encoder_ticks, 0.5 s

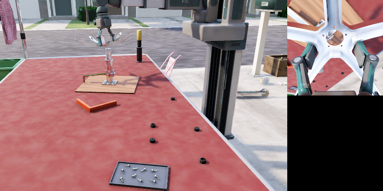R joints -14 91 116 121 8 -94 -106, 707 195 209, -8 12 -99, -87 -50 1, 66. Torso joints 694. Base. Camera 786 1658 456, -18 -91 -36, -98 20 0
1889,3082,116,121,2139,980,847,66,694,0,0,2048

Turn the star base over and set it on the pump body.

1805,3106,129,134,2159,965,887,56,694,0,0,2048
